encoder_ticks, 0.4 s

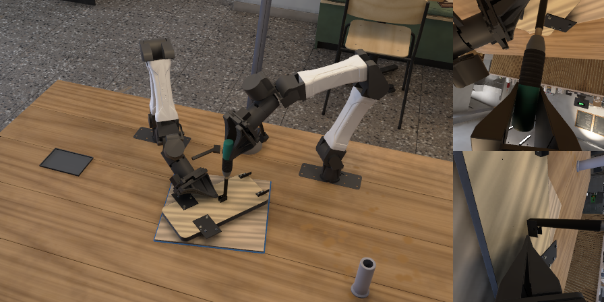R joints 33 2 149 -23 67 73, 303 -15 40, 39 73 -57, 27 50 82, 0. L joints 57 -21 122 21 108 12, 293 25 204, 71 -50 -50, 57 82 -1, 30. Camera 1355 363 1150, -73 -24 -64, -32 95 1
2425,2072,3747,1783,2805,2876,0,2695,1807,3434,2285,3281,2183,30

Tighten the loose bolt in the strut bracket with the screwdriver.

2425,2072,3747,1783,2805,2876,0,2709,1754,3498,2235,3300,2182,20
